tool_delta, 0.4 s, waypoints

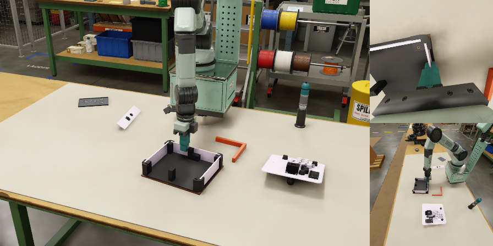R 2 785 1352, -2 100 1, 47 0 88, 2. Camera 829, 0 45 89, 100 0 0

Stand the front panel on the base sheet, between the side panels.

R500500502500500500518
